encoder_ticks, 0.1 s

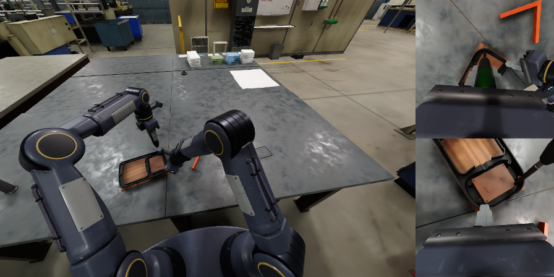R joints -42 55 -16 97 54 18 82, 486 138 42, 24 51 -83, 96 -22 15, 0. L joints 5 46 27 62 -39 85 -26, 588 184 181, -1 0 -100, -75 -66 0, 30. Torso joints 430. Base. Head -9 46. Camera 52 -12 685, 68 -11 -72, -16 -99 0
1576,2676,1866,3147,2658,2255,2977,0,2105,2566,2360,2749,1606,3010,1748,30,430,0,0,2048,1945,2571

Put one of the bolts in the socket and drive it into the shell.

1577,2679,1868,3144,2658,2255,2976,0,2108,2569,2360,2753,1606,3004,1748,0,430,0,0,2048,1945,2571
